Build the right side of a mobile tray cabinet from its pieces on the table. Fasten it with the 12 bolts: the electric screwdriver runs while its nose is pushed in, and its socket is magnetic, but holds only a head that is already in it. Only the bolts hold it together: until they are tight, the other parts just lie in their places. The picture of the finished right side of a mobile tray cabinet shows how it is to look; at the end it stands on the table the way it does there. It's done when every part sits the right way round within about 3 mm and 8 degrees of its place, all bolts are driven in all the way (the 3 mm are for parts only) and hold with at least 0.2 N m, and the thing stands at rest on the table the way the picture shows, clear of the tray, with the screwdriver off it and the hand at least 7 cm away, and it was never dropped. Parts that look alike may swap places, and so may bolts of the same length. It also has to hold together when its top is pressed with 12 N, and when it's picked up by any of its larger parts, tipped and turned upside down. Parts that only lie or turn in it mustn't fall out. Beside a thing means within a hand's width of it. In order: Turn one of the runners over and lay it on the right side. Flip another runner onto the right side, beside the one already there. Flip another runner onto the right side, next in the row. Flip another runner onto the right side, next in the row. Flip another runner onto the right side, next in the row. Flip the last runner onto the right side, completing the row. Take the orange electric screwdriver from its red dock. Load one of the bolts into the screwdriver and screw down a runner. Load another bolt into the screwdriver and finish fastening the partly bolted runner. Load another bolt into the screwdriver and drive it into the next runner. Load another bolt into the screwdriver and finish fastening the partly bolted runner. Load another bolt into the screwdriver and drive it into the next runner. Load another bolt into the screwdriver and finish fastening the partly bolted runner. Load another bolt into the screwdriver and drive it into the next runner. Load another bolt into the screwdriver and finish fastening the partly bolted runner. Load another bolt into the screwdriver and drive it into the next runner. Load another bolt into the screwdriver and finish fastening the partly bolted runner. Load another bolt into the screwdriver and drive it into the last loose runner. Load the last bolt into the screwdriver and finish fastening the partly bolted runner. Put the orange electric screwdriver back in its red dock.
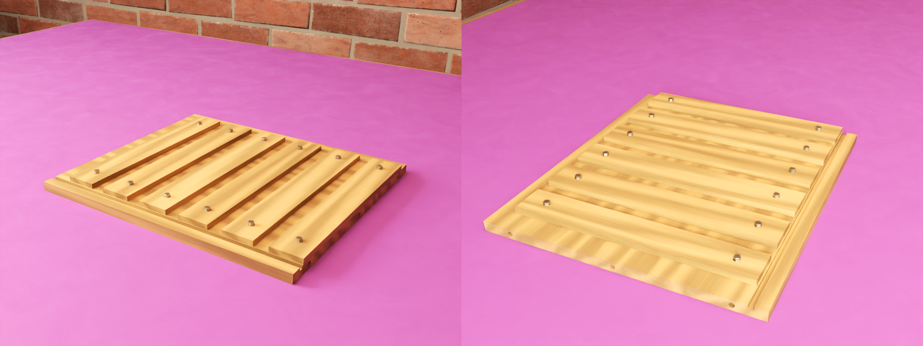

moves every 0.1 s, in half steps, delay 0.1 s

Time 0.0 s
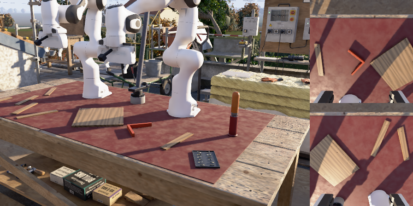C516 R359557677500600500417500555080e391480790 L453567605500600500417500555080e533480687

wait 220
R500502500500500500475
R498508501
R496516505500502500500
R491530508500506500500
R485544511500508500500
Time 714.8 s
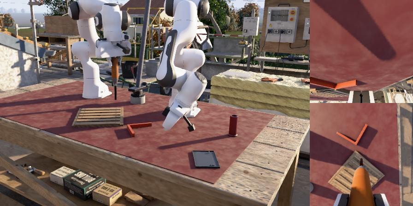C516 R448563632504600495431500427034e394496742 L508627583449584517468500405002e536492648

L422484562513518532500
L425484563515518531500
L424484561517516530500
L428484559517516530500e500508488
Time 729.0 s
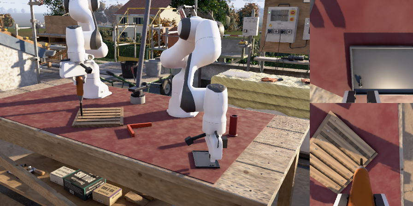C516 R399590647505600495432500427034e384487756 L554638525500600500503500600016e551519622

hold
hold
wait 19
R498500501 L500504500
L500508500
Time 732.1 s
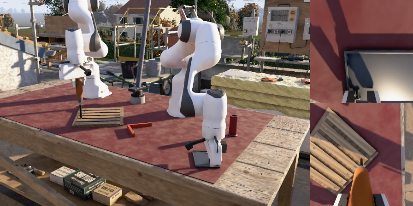C516 R398593648505600495432500427034e384488755 L553644526500600500502500600016e551522620

R500504500 L499500507
R502502499 L498500505
R500500500 L496498500
L491498496
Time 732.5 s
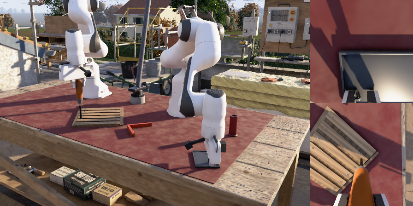C516 R398594648505600496432500427034e383488754 L553644527500600500502500600016e551521621

L491502496
L495506498
hold
L500504500
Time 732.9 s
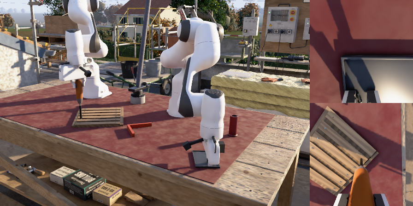C516 R398595648505600495432500427034e383488754 L552644527500600500502500600016e551522620

hold
hold
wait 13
R500502500
R500508500
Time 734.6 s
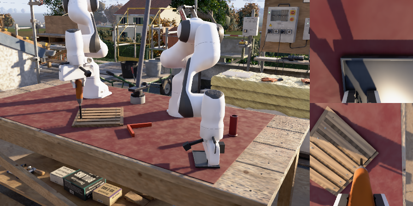C516 R398595648505600495432500427034e383488754 L552644527500600500502500600016e551522620

R500512500
R500510500
R500512500
hold
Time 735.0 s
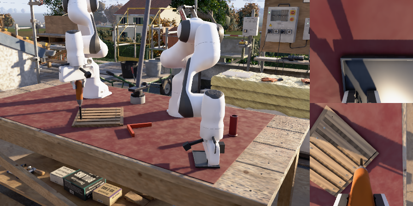C516 R398596648505600496432500427034e383489753 L552644527500600500502500600016e551522620

hold
hold
R501508502
hold
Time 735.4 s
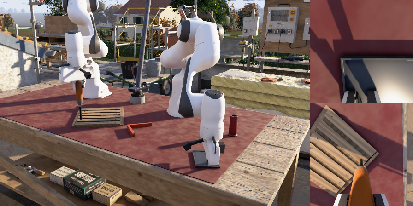C516 R398596648505600496432500427034e383489753 L552644527500600500502500600016e551522620

R501510502
hold
hold
hold
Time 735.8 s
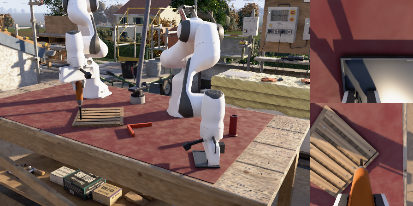C516 R398597648505600496432500427034e383489753 L552644527500600500502500600016e551522620

R501510502
hold
hold
hold
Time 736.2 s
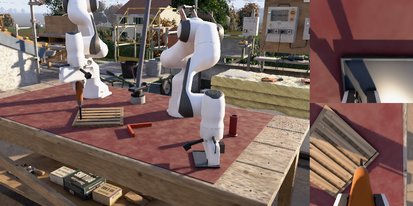C516 R398597648505600496432500427034e383489753 L552644527500600500502500600016e551522620

R498510501
hold
hold
R501510502
